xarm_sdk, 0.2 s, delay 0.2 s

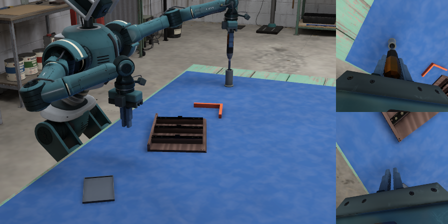R 375 -330 130, 0 1 -100, 100 -5 0, 9. L 479 583 222, -1 -1 -100, 42 -91 1, 32. Base. Camera 1099 -1607 747, -38 85 -37, 92 40 -1
right.set_servo_cartesian([375.3, -329.7, 130.4, -179.7, -0.4, 87.2])
right.set_gripper_position(66)
left.set_servo_cartesian([478.7, 582.8, 221.8, 179.5, 0.8, 25.1])
left.set_gripper_position(244)
base.move(0.0, 0.0, 0.0)

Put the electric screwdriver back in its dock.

right.set_servo_cartesian([375.1, -329.9, 130.4, -179.8, -0.4, 87.2])
right.set_gripper_position(72)
left.set_servo_cartesian([479.0, 582.0, 199.6, 179.5, 0.7, 25.1])
left.set_gripper_position(1)
base.move(-0.1, -0.2, 0.0)
